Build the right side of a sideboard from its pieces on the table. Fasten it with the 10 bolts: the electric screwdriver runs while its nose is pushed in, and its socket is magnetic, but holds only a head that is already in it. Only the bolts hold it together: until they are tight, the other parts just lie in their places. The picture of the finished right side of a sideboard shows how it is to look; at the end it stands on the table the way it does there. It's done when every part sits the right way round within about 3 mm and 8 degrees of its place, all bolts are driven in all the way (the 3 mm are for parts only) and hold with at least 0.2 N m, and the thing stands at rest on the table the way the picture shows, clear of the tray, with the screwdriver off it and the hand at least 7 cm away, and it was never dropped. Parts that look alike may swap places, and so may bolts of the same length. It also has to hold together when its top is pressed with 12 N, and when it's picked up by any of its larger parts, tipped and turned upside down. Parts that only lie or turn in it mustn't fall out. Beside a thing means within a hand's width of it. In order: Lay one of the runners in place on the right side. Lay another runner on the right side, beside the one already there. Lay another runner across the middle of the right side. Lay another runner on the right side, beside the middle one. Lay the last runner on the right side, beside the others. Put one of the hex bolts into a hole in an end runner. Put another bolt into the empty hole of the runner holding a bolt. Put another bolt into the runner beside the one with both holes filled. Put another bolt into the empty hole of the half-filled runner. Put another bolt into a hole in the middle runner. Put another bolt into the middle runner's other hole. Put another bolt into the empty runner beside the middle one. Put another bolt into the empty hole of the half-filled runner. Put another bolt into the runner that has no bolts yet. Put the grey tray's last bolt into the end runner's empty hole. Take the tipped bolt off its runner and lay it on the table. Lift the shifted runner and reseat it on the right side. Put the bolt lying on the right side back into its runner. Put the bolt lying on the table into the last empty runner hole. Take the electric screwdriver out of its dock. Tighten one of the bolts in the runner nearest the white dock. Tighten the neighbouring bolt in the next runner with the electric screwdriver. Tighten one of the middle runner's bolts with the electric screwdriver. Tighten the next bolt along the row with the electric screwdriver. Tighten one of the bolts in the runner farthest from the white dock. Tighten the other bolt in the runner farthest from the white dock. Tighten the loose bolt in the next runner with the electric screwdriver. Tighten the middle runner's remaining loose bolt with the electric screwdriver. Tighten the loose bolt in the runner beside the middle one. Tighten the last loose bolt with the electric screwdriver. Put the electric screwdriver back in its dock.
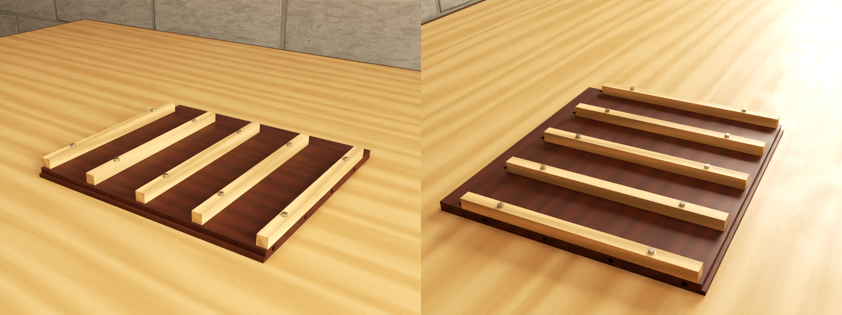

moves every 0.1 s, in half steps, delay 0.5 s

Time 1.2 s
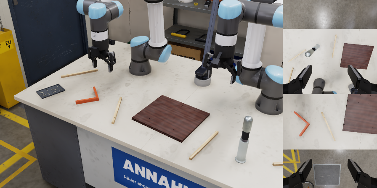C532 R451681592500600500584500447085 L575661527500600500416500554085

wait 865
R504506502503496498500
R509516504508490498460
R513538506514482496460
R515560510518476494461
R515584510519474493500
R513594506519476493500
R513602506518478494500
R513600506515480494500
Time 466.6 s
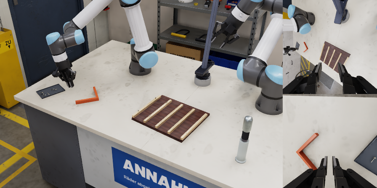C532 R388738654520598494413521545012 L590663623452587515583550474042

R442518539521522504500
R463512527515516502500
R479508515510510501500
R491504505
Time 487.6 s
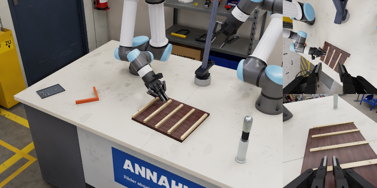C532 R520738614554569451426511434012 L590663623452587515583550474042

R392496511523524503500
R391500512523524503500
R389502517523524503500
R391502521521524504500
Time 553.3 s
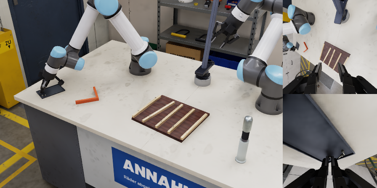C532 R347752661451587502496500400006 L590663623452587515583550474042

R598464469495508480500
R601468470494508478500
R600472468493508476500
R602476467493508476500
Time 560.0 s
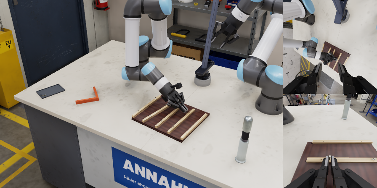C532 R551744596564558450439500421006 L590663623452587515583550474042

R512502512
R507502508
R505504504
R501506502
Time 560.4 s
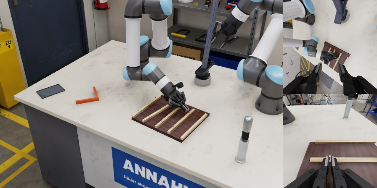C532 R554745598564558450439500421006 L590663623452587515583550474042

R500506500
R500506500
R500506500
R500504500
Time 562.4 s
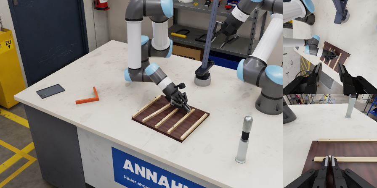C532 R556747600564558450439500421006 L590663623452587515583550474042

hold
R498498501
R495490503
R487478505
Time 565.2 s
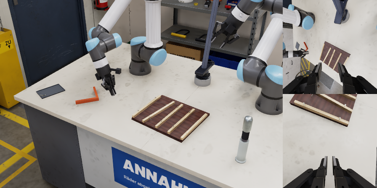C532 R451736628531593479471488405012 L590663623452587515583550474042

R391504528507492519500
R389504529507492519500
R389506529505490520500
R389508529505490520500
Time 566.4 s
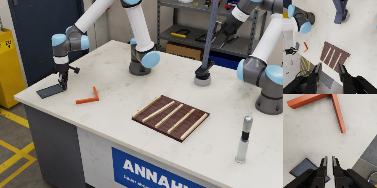C532 R380738647495600494496493400012 L590663623452587515583550474042

R424512522502494515500
R446508516503496512500
R471504506
hold
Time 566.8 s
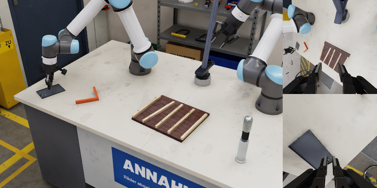C532 R357741653482598497504498400012 L590663623452587515583550474042

hold
hold
hold
hold
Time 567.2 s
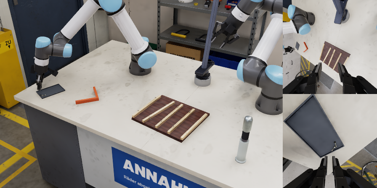C532 R344743657475597498508500400012 L590663623452587515583550474042

hold
hold
hold
hold
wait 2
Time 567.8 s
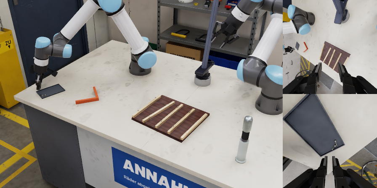C532 R344743657474597498507500400012 L590663623452587515583550474042

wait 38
R500500500500498500500
R502498496500492500500
R505494492500486500500
R509492488500478500500
R511494484500472500500
R513500483500468500500
R513504483500468500500
R509508488500476500500
R507508491500486500500
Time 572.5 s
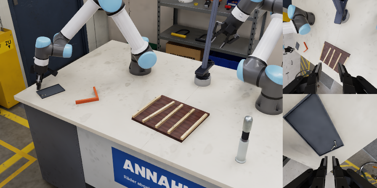C532 R345742656474597496515500401012 L590663623452587515583550474042

R503506498500492500500
R502500499
R500500500
hold
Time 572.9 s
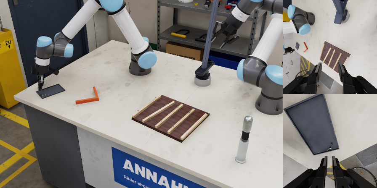C532 R348743652476597490537500407012 L590663623452587515583550474042

hold
hold
hold
hold
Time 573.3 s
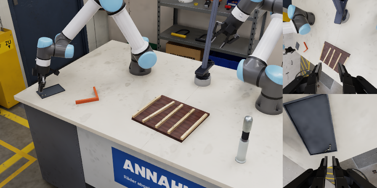C532 R349744651476597489542500409012 L590663623452587515583550474042

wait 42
R500500500498502501500
R503504501498502504500
R507508503495502512500
R509514504491502520500
R512520505489504525500
R513522506490504527500
R511520507491504524500
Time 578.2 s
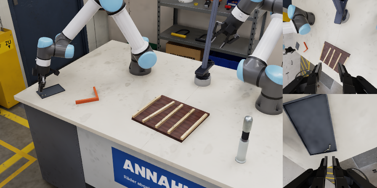C532 R349744651475596489541500409012 L590663623452587515583550474042

R508518505491504517500
R504516502494502510500
R501514502
R501514502
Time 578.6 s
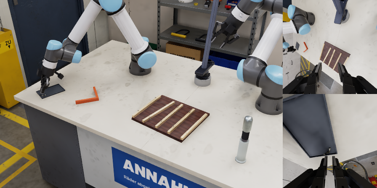C532 R351747652459590483539501408012 L590663623452587515583550474042

R500508500
hold
hold
R502506499500500500488
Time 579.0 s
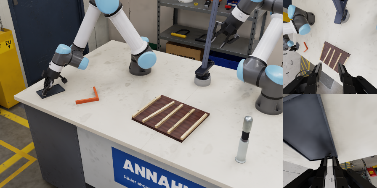C532 R352751653451585480537500407012 L590663623452587515583550474042

hold
hold
hold
hold
hold
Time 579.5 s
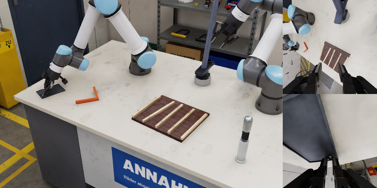C532 R352751653451585480537500407012 L590663623452587515583550474042

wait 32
R500502500
R500494500
R508482498500502496500
R529466490499504491500
R553458483499506487500
R576456476498510480500
R593460473497512476500
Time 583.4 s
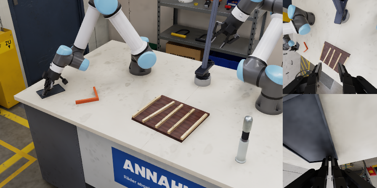C532 R353751653451585480537500407006 L590663623452587515583550474042

R601464470498512473500
R602472467497510472500
R602478465497510472500
R602482465498512473500
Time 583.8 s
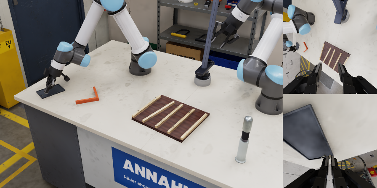C532 R361744650456588481534496406006 L590663623452587515583550474042

R603484466498512473500
R605486465496512474500
R603490466497510476500
R603492466497510476500
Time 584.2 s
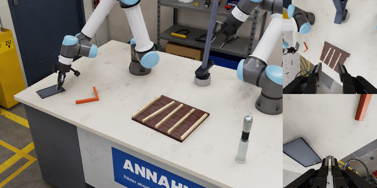C532 R382737644471594481524488404006 L590663623453587515583550474042

R603494466496512474500
R603496466496512474500
R606500467497510476500
R608500466497510476500
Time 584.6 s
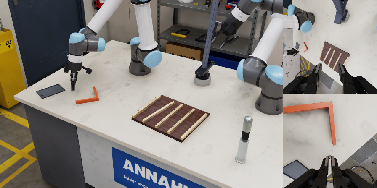C532 R405734636487597482512483402006 L590663623452587515583550474042

R606504463497512476500
R600504461497512476500
R600506461498510478500
R603506462497510479500
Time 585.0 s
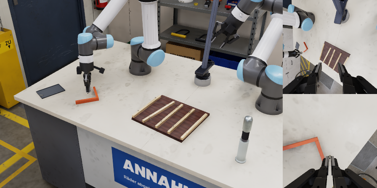C532 R428733629502598480501480402006 L590663623452587515583550474042

R607508464496512477500
R606508467496512477500
R604508468497510479500
R603508466497510479500
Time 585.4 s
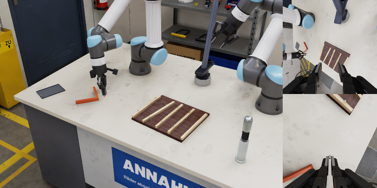C532 R450734621516596478489480403006 L590663623452587515583550474042

R601508463497512479500
R601508463497512479500
R606508463497512479500
R606508463495512480500
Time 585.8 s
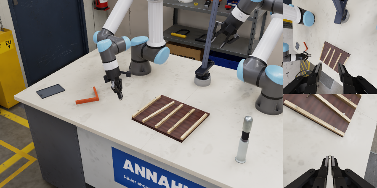C532 R473735614528593475477481404006 L590663623452587515583550474042

R609508463495512480500
R610506465494512478500
R605504465494512478500
R605504465497512479500
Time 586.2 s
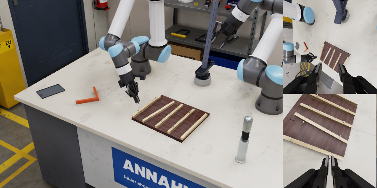C532 R495737606539588471467484407006 L590663623452587515583550474042

R602504465497512479500
R602502465495512480500
R602502465495512480500
R603502462495512480500
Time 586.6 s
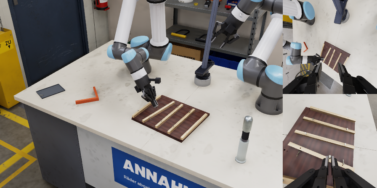C532 R519738599548581465456488411006 L590663623452587515583550474042

R600504464495512480500
R594508470496510481500
R570514481496508486500
R544520492497506490500
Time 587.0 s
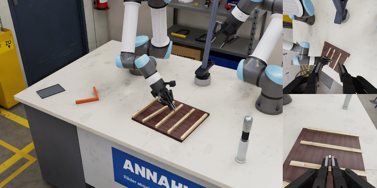C532 R541739591555573460447493415006 L590663623452587515583550474042

R523520500
R509516504
hold
R500502500
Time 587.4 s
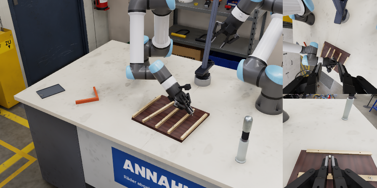C532 R562740584560565454440499420006 L590663623452587515583550474042

hold
hold
hold
hold
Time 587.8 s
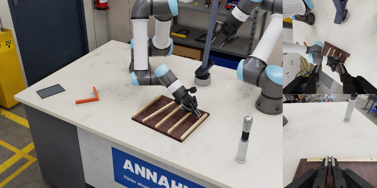C532 R566744584561563452439500421006 L590663623452587515583550474042

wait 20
R504502502
R506502506
R510504508
R513504513
R515502517
R514502515
R511504510
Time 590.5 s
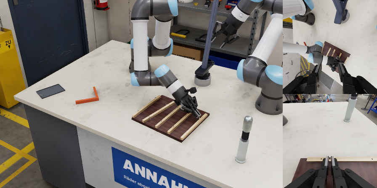C532 R567744585561563452439500421006 L590663623452587515583550474042

R507504508
R505506504
R503506501
R500506500
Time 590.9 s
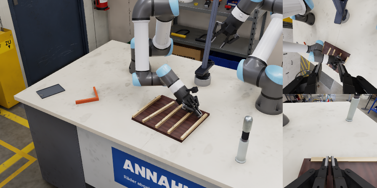C532 R569745588561563452439500421006 L590663623452587515583550474042

R501504502
R501506502
R500508500
hold
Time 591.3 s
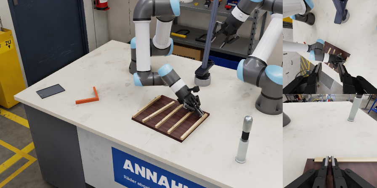C532 R571746589561563452439500421006 L590663623452587515583550474042

hold
R500500500
hold
hold
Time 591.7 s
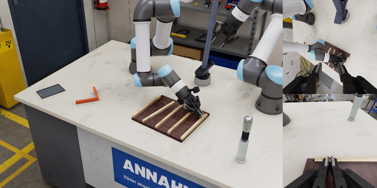C532 R571747589561563452439500421006 L590663623452587515583550474042

hold
hold
hold
hold
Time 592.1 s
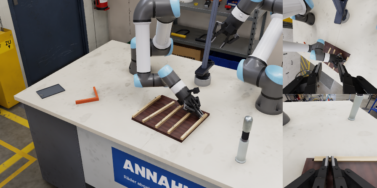C532 R571747589561563452439500421006 L590663623452587515583550474042

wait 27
R500500500500500500514
R500500500500500500506
hold
hold
L498498497500498500500
L494494485502494499500
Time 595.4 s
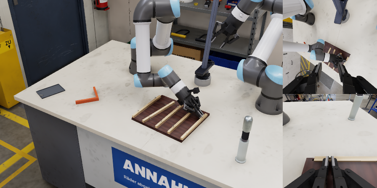C532 R571747589561563452439500421006 L590663623452587515583550474042

R498496501 L490488471502486496520
R496486505 L483482452505476492500
R485476509 L477478434507468491500
R464468517502500503500 L477478425507466491500
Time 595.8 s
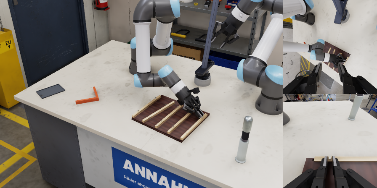C532 R571747589561563452439500421012 L590663623452587515583550474042

R441466521504498507500 L482482422507464491500
R418476526506498510500 L488490417506464490500
R401484529507498512500 L492494412506464490500
R397490531510496513500 L496498414507464491500
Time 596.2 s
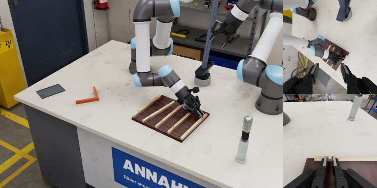C532 R570745590562563452439500421012 L587660614454588511587547488062

R397492531511496514500 L501502416507464491500
R399492530509496515500 L505506418506466490500
R399492530509496515500 L506510417506464490500
R398494528511498514500 L511514417506464490500
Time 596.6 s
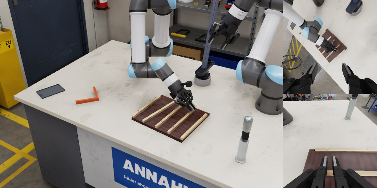C532 R555739595558567454439499421012 L584656597458591504590541514062

R394496528511498514500 L515518416506464490500
R394498528510496517500 L519518419506464490500
R394498528510496517500 L520518420506464490500
R398498528511496514500 L521518425506464490500
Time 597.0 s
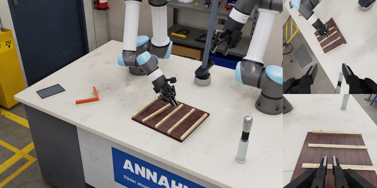C532 R533737601553574459442497419012 L584657578464593499586533540062

R398498528511496514500 L523518428506464490500
R395498527510498517500 L525522429506464490500
R394498528510498517500 L526524431506464490500
R396500529509496515500 L526528438506464490500
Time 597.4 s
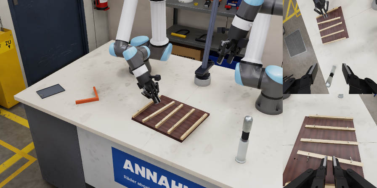C532 R510736608546582465444496417012 L587660560472596496573524564062

R392502529509496515500 L525532441506464490500
R396502529511498514500 L524534442506466490500
R397502531511498514500 L525538443506466490500
R395504530509496515500 L526542442506464490500
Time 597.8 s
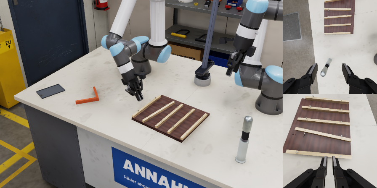C532 R488736614538588471446496416012 L593665544480598495555515582062

R394504528509496515500 L527544447506464490500
R394504528511498514500 L526550450506466490500
R394504528509498515500 L521550457505470492500
R396504529509496515500 L516540467503476493500
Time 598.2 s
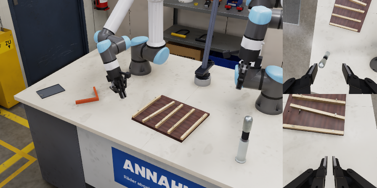C532 R465736620529593478448496415012 L598672531489599496532508595062

R392502529509496515500 L511526479502484496500
R393502531509498515500 L504512491501494497500
R395502530509498515500
R395504530509496515500
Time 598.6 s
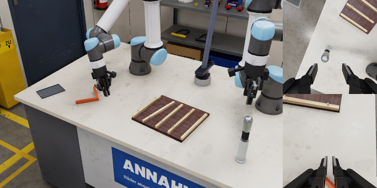C532 R443737627520597484450496413012 L604682519497600499506501600062

R396508532509496515500
R394508533509498515500
R392508529509498515500
R394508528509498515500
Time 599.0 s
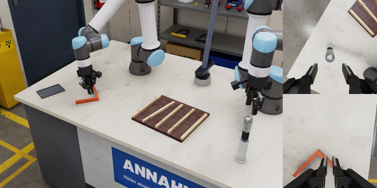C532 R420737633510599490453496412012 L605687516500600501496499600062

R396510532509498515500
R396510532509496515500
R395510530509496515500
R395508530508498514500
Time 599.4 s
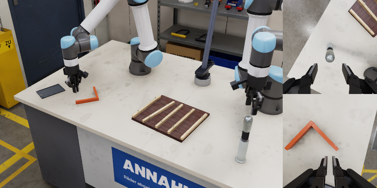C532 R397738640500600497455497411012 L605687516500600500497500600062

R394510528506498515500
R397514526507496516500
R407516523508496514500
R430512519506498510500
